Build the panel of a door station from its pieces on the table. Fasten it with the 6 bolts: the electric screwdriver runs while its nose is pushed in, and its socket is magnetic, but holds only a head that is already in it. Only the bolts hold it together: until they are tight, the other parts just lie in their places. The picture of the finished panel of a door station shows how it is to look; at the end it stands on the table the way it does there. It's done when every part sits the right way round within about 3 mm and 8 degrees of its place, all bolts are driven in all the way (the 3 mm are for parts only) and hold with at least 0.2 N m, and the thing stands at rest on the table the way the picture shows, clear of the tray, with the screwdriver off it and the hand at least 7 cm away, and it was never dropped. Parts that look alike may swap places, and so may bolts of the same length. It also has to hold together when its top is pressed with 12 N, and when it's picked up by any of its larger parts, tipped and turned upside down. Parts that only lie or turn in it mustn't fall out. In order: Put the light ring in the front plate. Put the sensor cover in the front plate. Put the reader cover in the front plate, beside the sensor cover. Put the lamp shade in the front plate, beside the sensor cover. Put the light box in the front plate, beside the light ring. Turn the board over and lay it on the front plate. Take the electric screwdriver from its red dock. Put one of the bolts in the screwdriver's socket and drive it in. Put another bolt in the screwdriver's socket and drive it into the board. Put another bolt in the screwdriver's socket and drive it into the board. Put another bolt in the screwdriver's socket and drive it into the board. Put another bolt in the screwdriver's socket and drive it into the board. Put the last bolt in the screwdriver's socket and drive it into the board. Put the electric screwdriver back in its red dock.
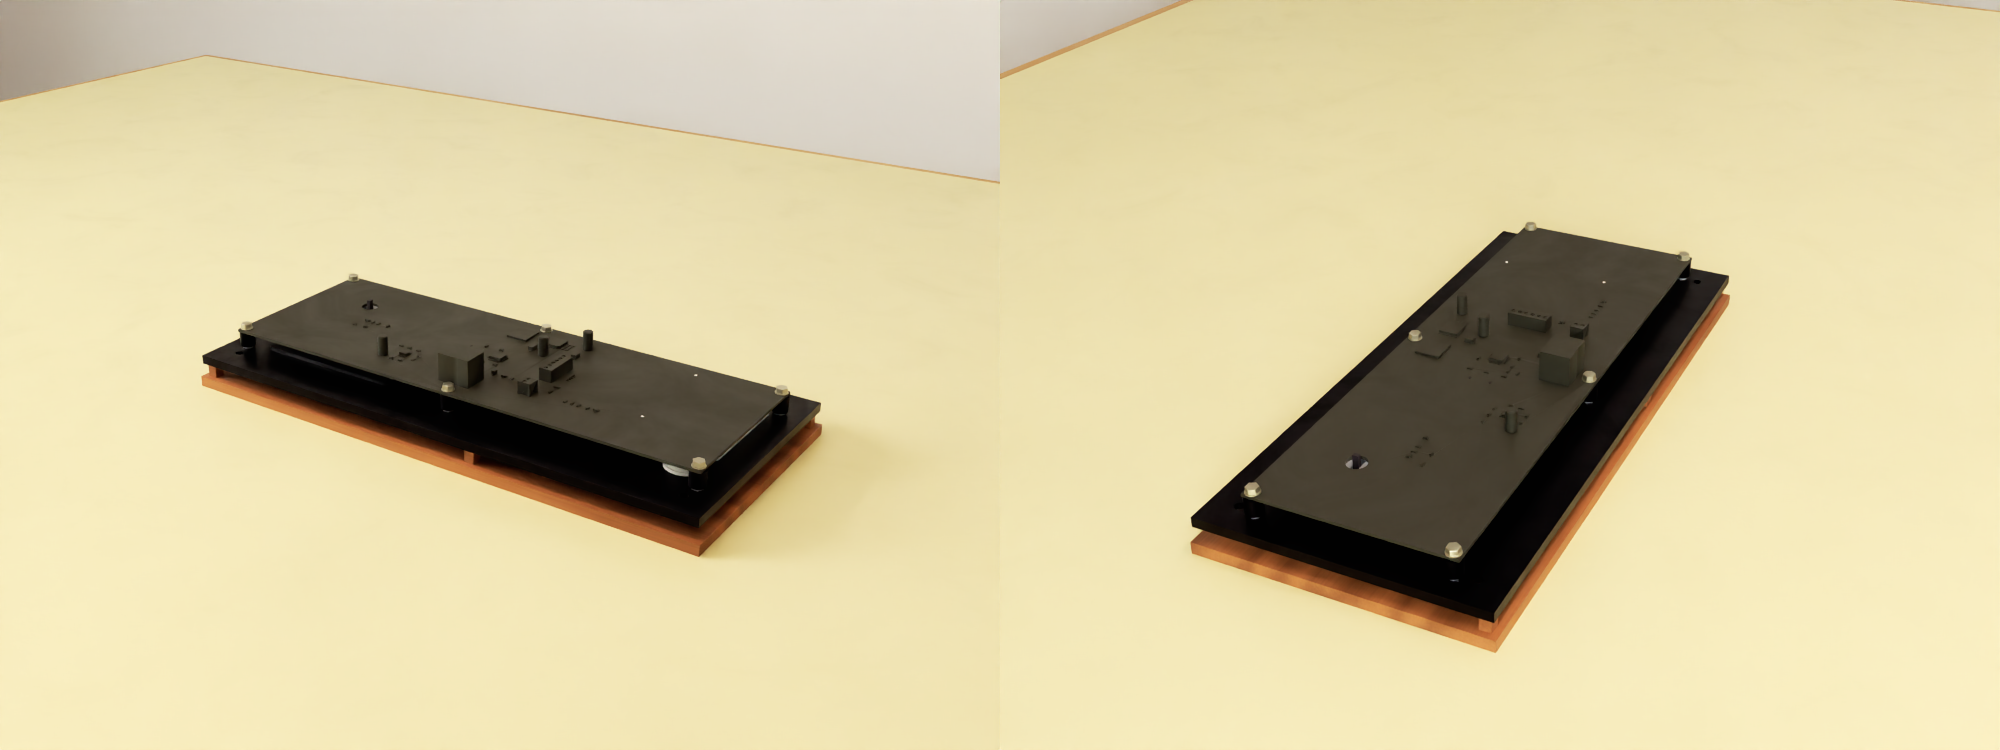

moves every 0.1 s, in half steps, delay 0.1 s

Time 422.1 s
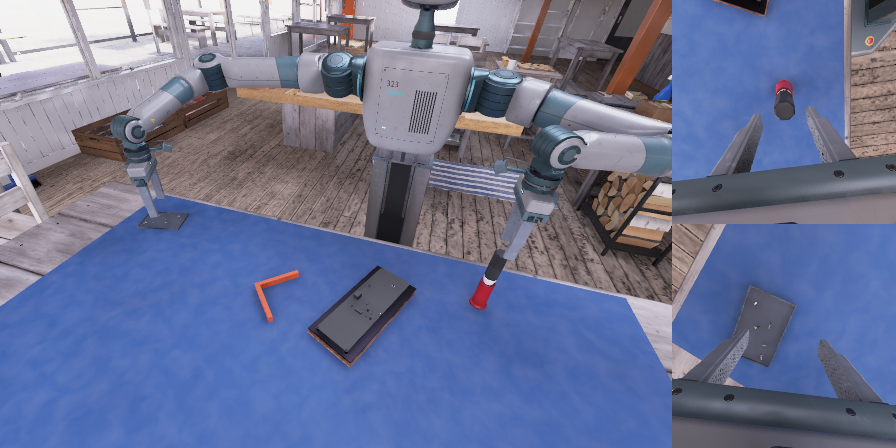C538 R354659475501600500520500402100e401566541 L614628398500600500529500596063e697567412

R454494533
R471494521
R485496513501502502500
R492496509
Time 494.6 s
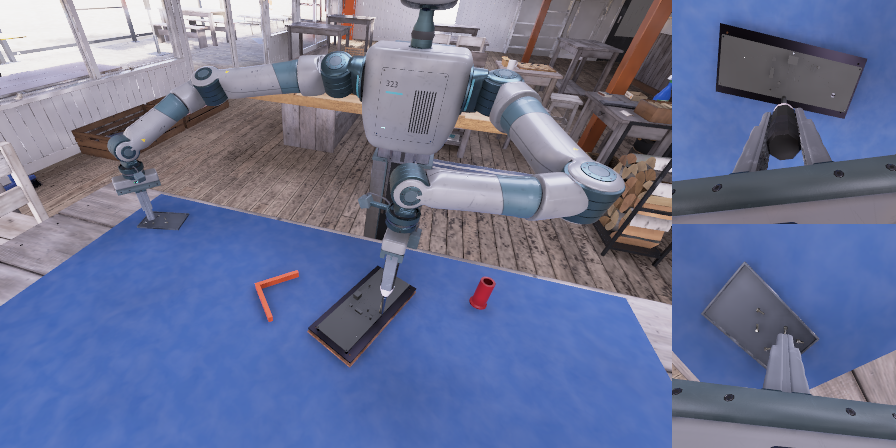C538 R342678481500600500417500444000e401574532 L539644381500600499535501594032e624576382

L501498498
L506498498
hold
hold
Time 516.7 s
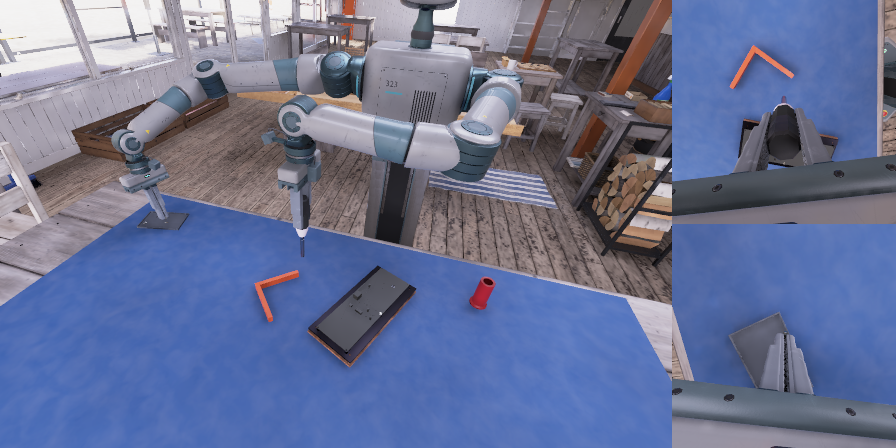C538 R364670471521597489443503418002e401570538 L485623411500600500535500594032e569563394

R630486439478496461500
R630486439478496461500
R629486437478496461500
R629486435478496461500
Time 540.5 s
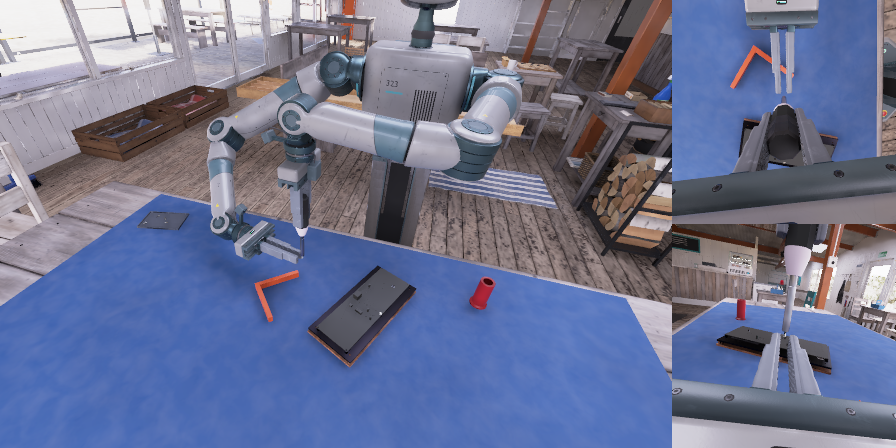C538 R481655412589502454454499411009e412609516 L486622410500600500535500594032e569562394

R442504535502498520497 L576518475
R422506545502498529500 L598524466
R404510555502498535497 L613530459
R393512562503498539500 L617532460
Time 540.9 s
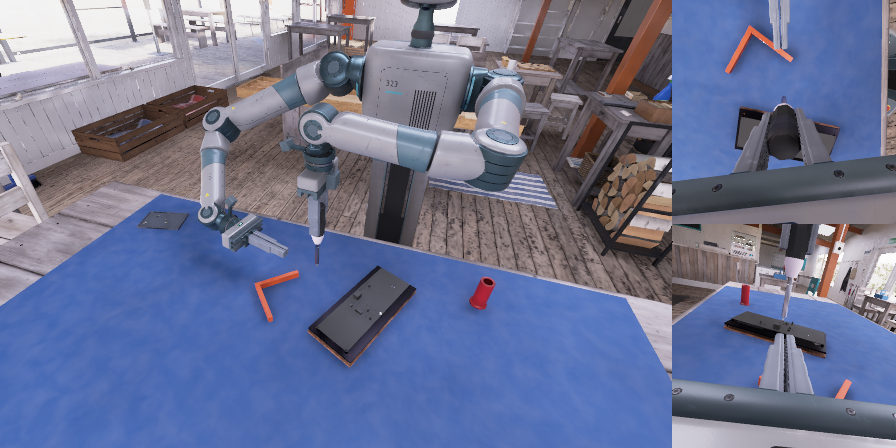C538 R468656419588515455455494411000e407599522 L500627405499600499535501594032e584565388

R388512564504496541500e472422540 L613532459
R388512564504494541500 L605532461
R388510564504494541500 L586536467
R386510564504494541500 L564540476
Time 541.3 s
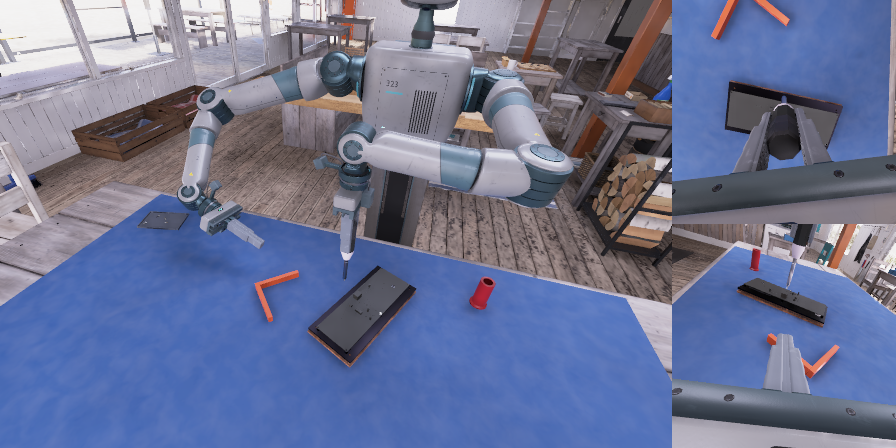C538 R449659430583537457460486410000e403586529 L518633398499600500535501594032e602570383

R384510565504492541500 L536538489
R383510563507490542500 L518532497500500500500
R383510563507490542500 L506518500
R381508564506490540500
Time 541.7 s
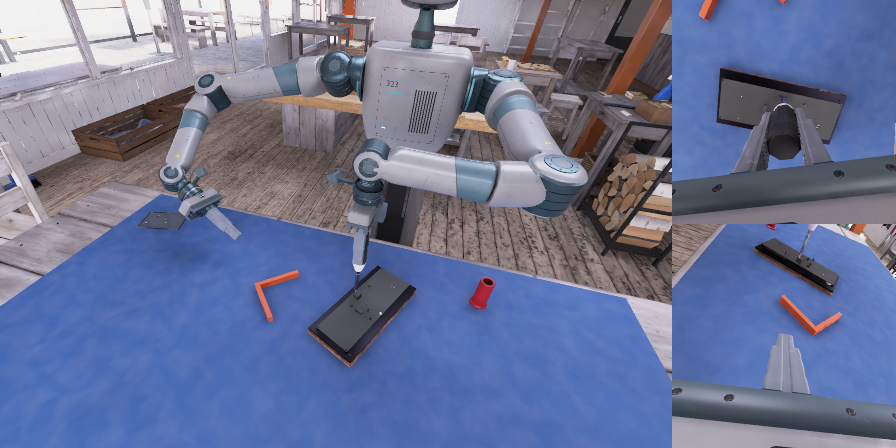C538 R428661441573557463468480407000e402577536 L523639396500600500535500594032e607574383

R382508565508490539500
R383510567508490539500
R383510567508488539500
R384510565508488539500
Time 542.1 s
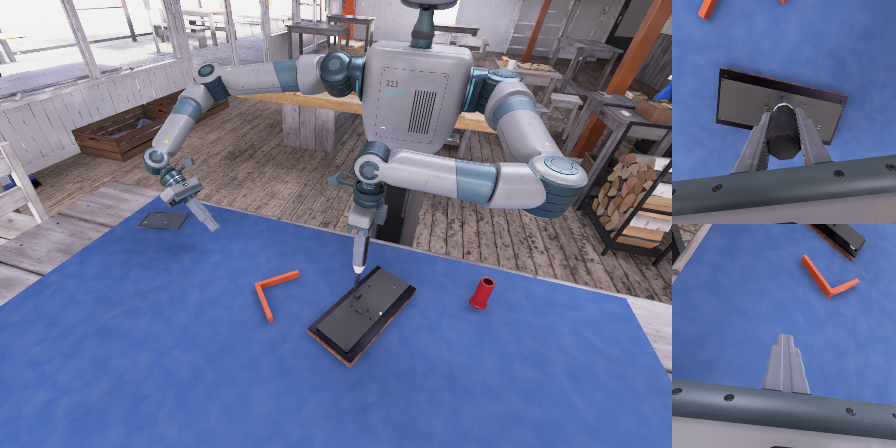C538 R407663452560574469479477405000e402572540 L523640396499600500535500594032e607574383

R382508565510486539500
R382506565510486539500
R380504566512486538500
R380504566512486538500
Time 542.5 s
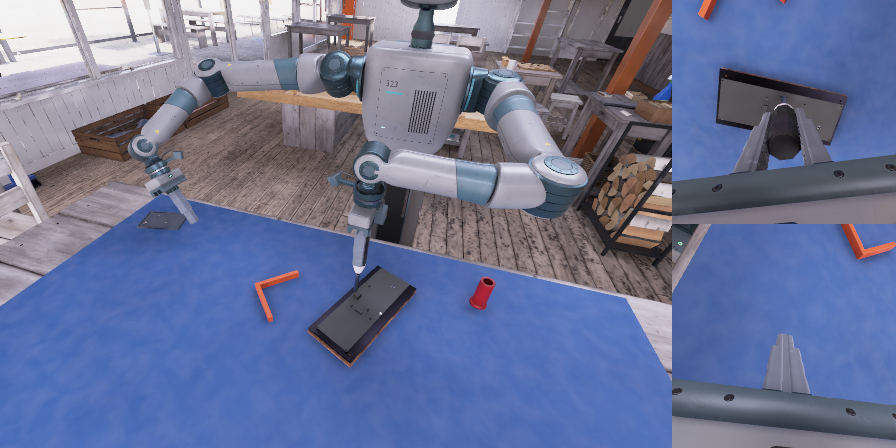C538 R386664463544587478492479402000e402569541 L523640396499600500535500594032e607574383

R378504567512486538500
R378504567514486538500
R380502566514486538500
R382502565516484537500
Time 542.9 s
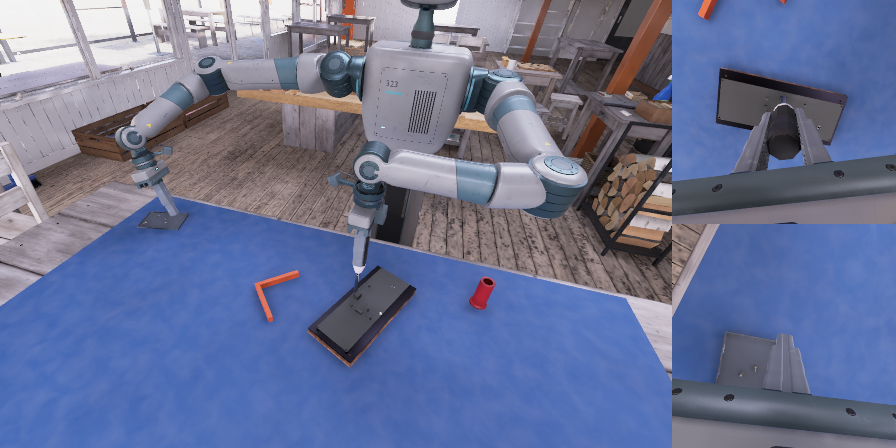C538 R365665475526596488504486401000e401568541 L523640396499600500535500594032e607574383

R387504562515484535500
R394508558514486533500e497508478
R412516548513488528500
R434528537509492522500
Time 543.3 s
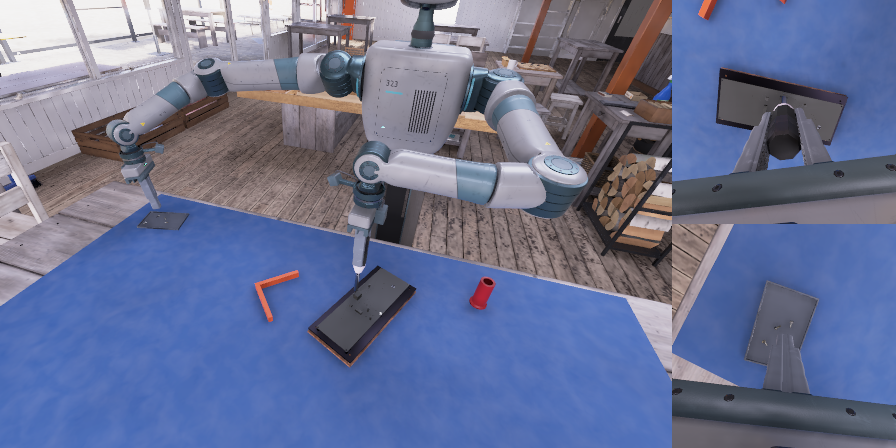C538 R346667485508600497514496401000e401569539 L523639396499600500535500594032e607573383

R460542525507494515500
R476548516
R490544509502498506500
R495534506
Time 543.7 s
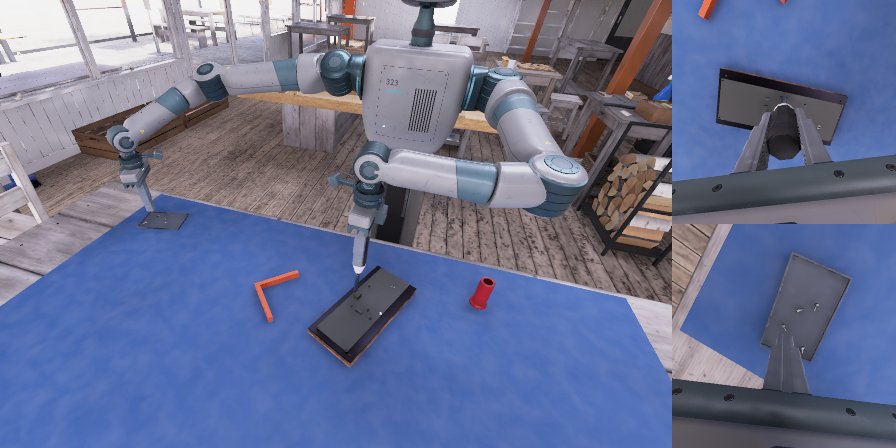C538 R340675488502600500517500402000e401573536 L523640396499600500535500594032e607573383

R501518502
R502506501
hold
hold
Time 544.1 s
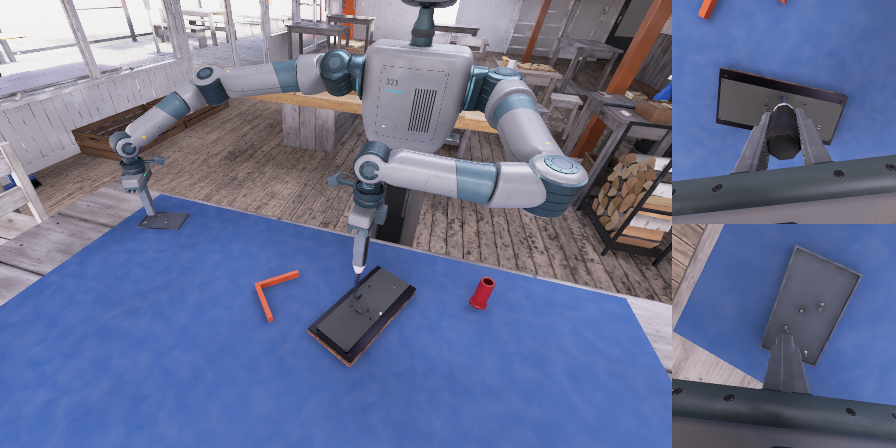C538 R340678488501600500517500402000e401574535 L523640396499600500535500594032e607573383

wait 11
L502498501
L499500502
L495502506
L494504506
L495506506
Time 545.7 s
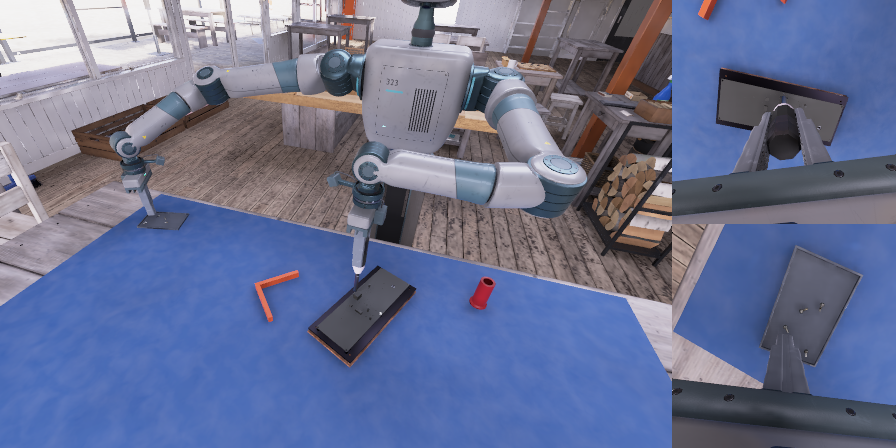C538 R340678488501600500517500402000e401574535 L522640396500600500535500594032e606574383

L499508504
L501508504
L502508501
L502508501
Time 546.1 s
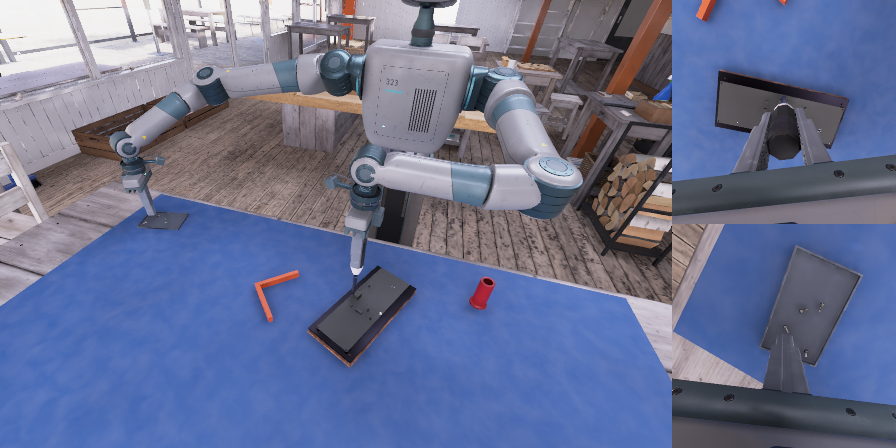C538 R340678488501600500517500402000e401574535 L521642397500600500535500594032e606575383

L502508501
L502506501
hold
hold
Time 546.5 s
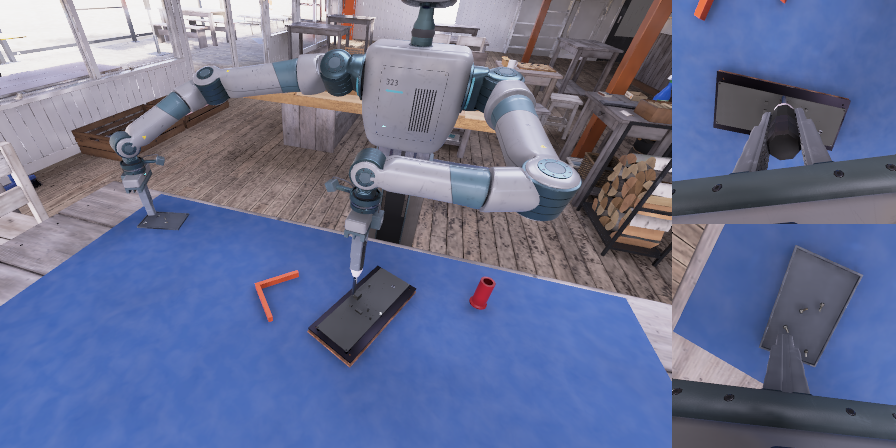C538 R340678488501600500517500402000e401574535 L521644397500600500535500594032e606576383

L502498501
hold
hold
hold
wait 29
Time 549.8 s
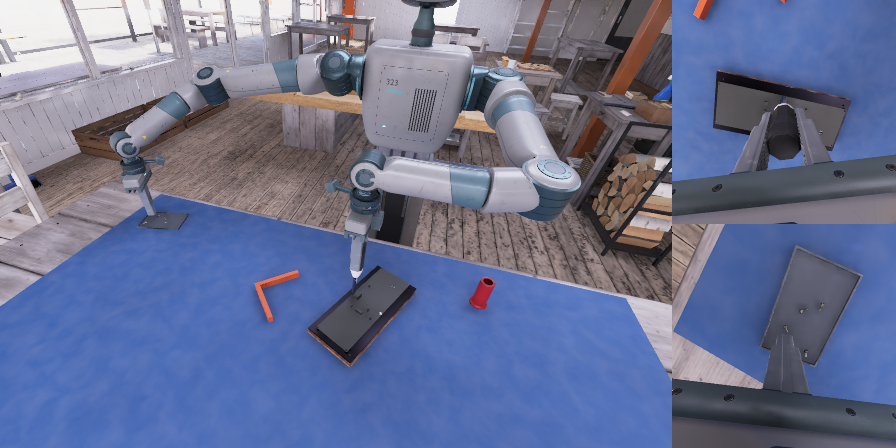C538 R340678488501600500517500402000e401574535 L521644397500600500535500594032e606576383

R509498501
R518498503 L501502502
R525500505 L501504502
R527500506 L501506502
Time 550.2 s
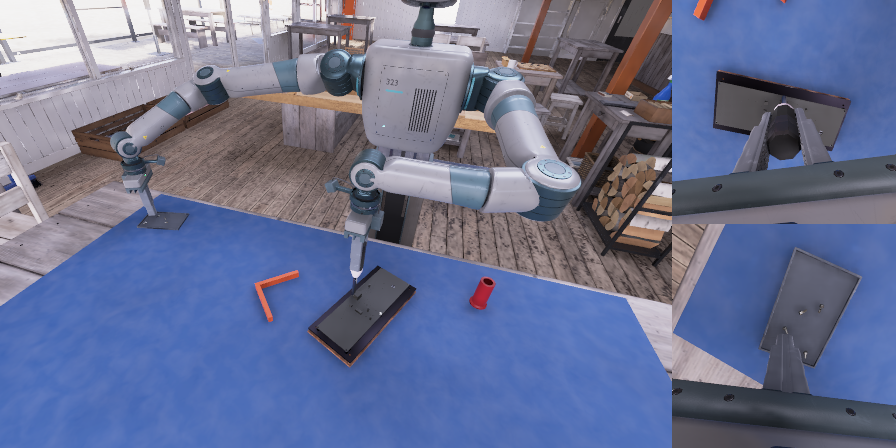C538 R341678488501600501517500402000e401573537 L521644397500600500535500594032e605576383

R523502506 L502508501
R514504504 L502510499
R509506501
R504506501 L502508499
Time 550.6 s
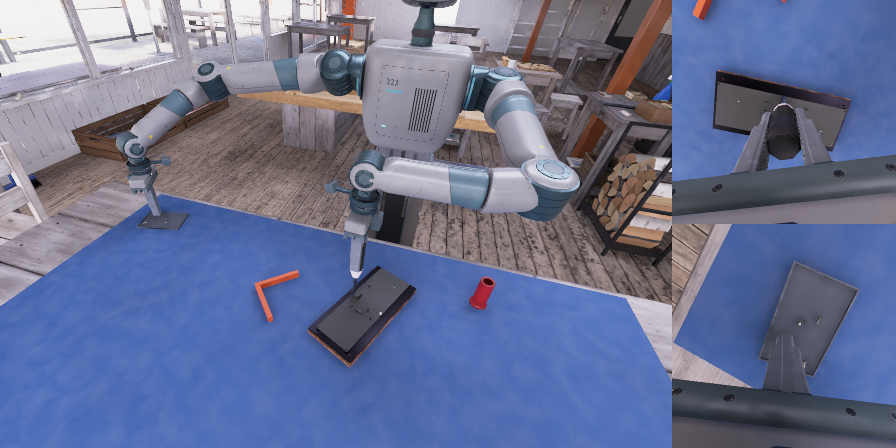C538 R344679489501600500517500402000e402572539 L521645397500600500535500594032e605577383

R502504501
R502502501
R502500499500510500500 L501506502
R501500498500526500500
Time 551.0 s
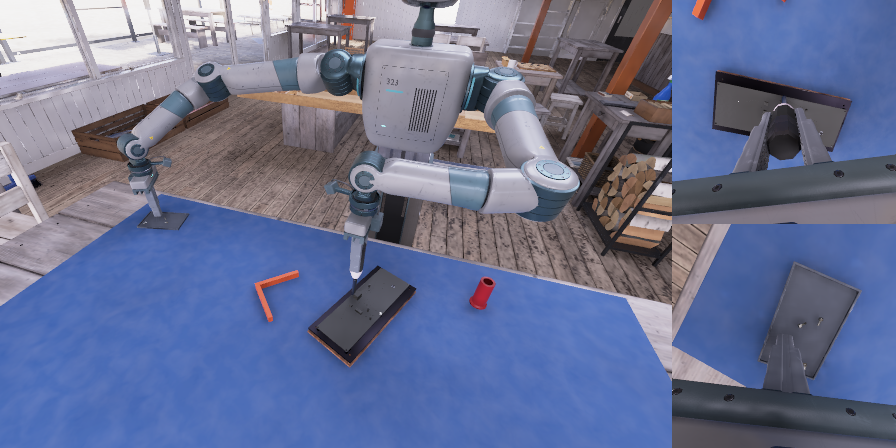C538 R344679489501600500517500401000e402572538 L521645396500600500535500594032e605577383

R499500498500542500500 L501508502
R497500497500554500500
R497502497500562500500
R498502494500566500500
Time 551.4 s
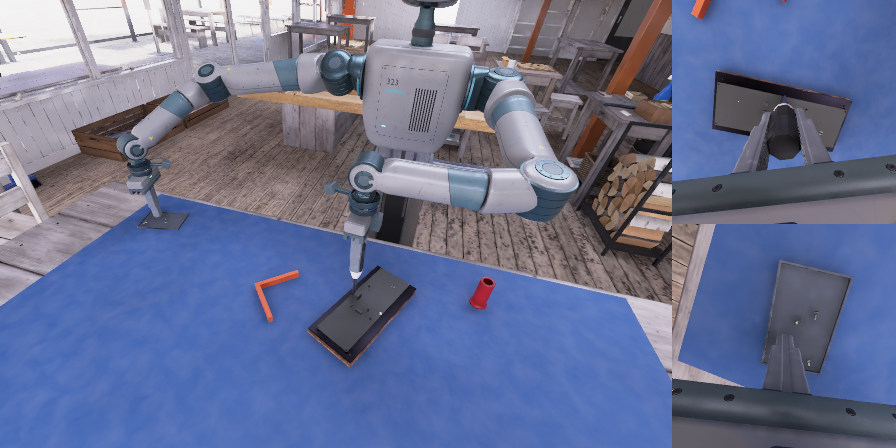C538 R344680489501600500492500400000e402573537 L521646397500600500535500594032e605577383

R497502497500566500500
R497502497500566500500 L502506501
R497502497500566500500
R499502496500564500500
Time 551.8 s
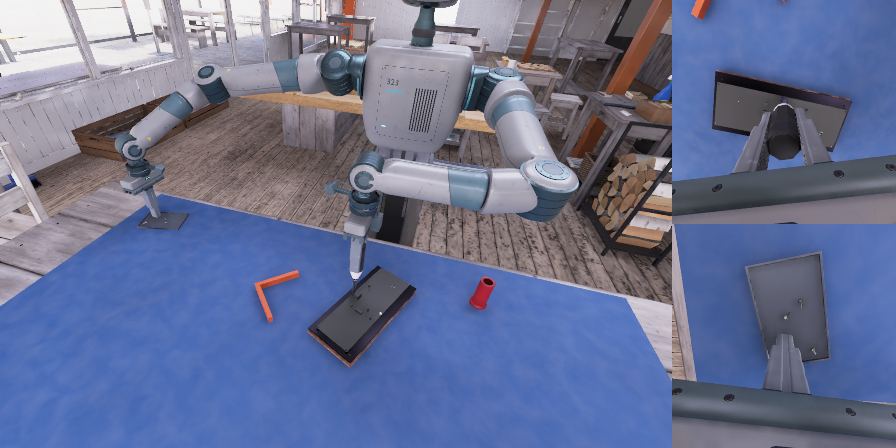C538 R343680488501600500455500411000e402574536 L521646397500600500535500594032e605577383

R499498496500552500500 L502506501
R499490498501536502500
R498486501501512502500
R496484501500484500500 L502506501
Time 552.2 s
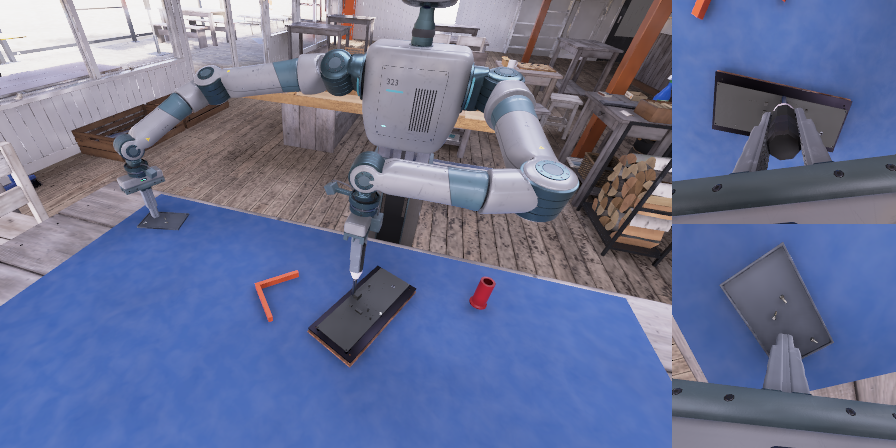C538 R342679487501600500431501427000e401574536 L521646397500600500535500594032e605577383

R494488502500460500500 L502506501
R490492503500444500500
R490496503500438500500
R490498503500440500500
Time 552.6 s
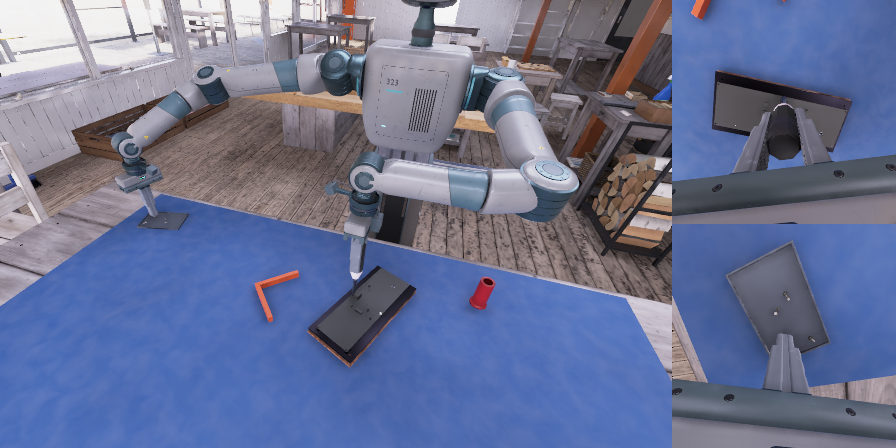C538 R341678488501600500450501413000e401574535 L521646397500600500535500594032e605577383

R493498504500450500500
R495496504500464500500 L502506501
R499496502500478500514
R501496502
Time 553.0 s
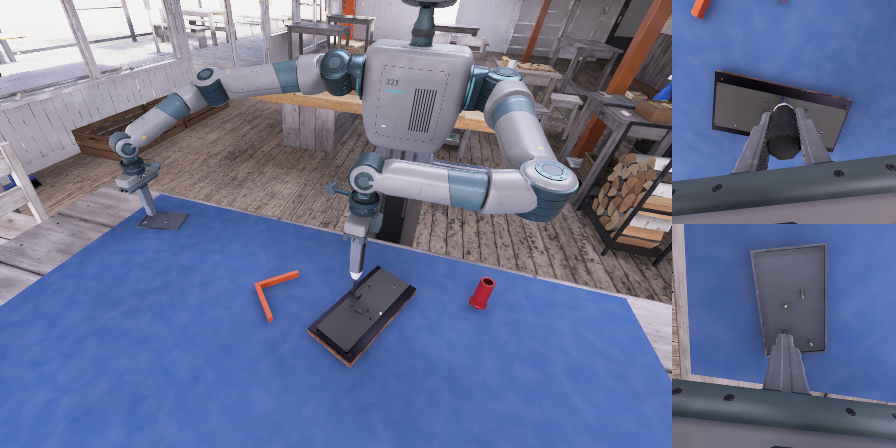C538 R339678488501600500476501403000e401575534 L521646397500600500535500594032e605577383

hold
hold
L502506501
L501506502
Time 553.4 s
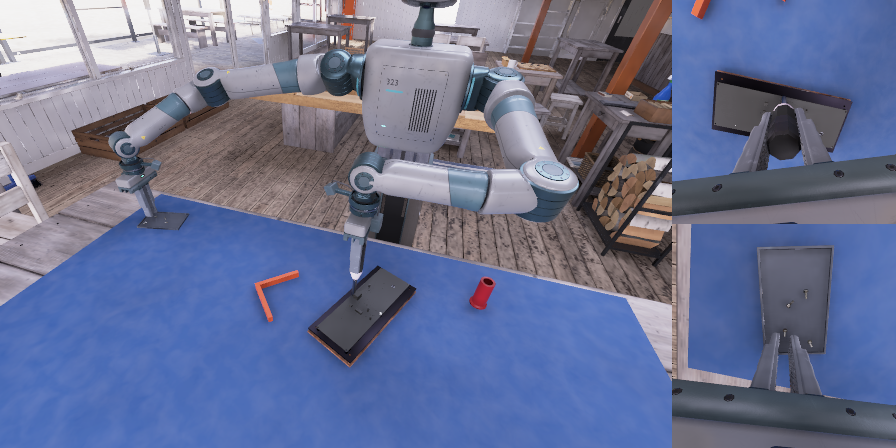C538 R339678488501600501479501402014e402575534 L521646397500600500535500594032e605577383

L501504502
L501500502500498500500
L502496501501494502500
L502494501501490502500
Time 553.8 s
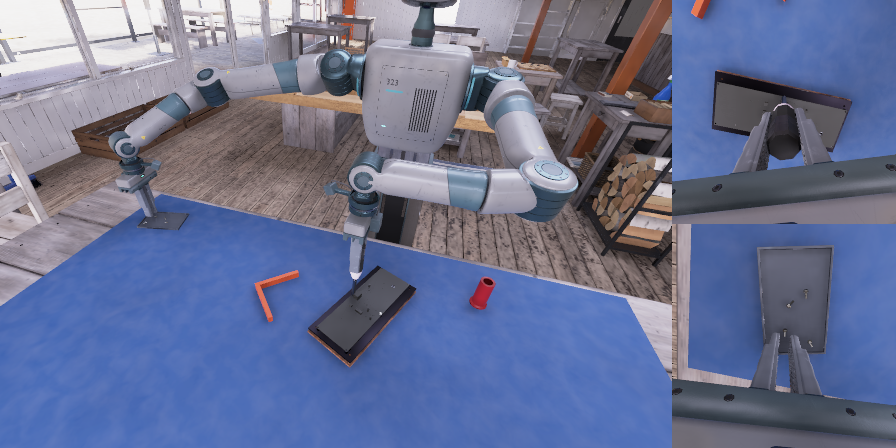C538 R339678488501600501479501402014e402575534 L521646397500600500534500594032e605577383

L502492501
L502488501
L503486503
hold
